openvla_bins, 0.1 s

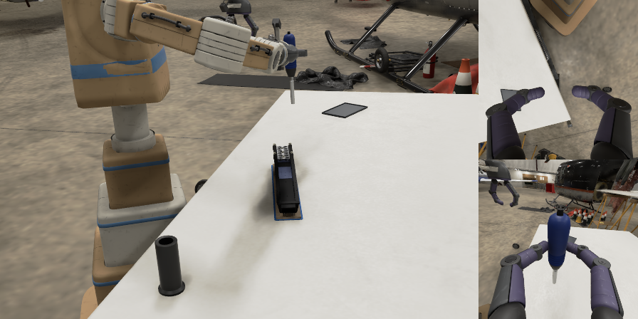R 138 -289 1456, 31 -19 93, 95 2 -32, 25, tips 0 -22 146, 0 19 145. L 4 -388 1780, 6 93 36, -82 -17 55, 40, tips 0 28 130, 0 -28 131. Base. Camera 558, -6 -93 -37

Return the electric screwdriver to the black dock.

128 128 129 128 128 128 20 128 128 128 128 128 128 128 128 129 128 128 128 81 128 128 128 128 128 128 121 119 125
